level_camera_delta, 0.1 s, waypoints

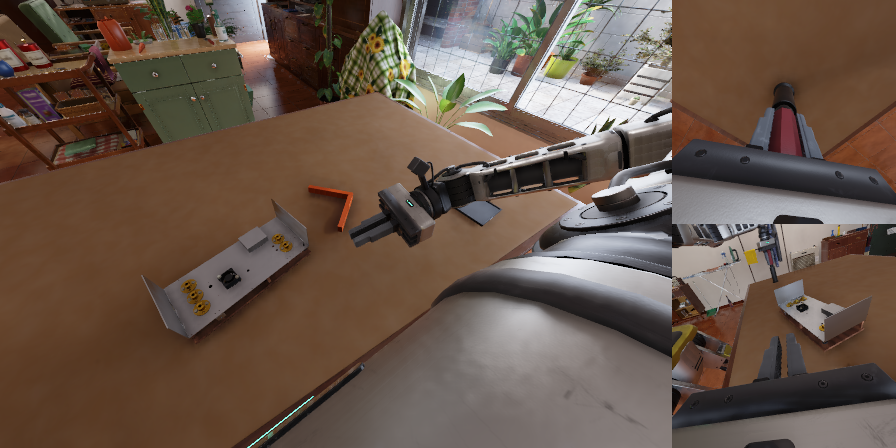R 40 328 246, -90 23 -37, -38 0 92, 9. L -710 319 -117, 0 100 1, 84 0 -54, 28. Base. Head -33 50. Camera 448, 0 77 64, 100 0 0

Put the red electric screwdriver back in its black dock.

R500500500499500500501 L500500500499501500472 E501500
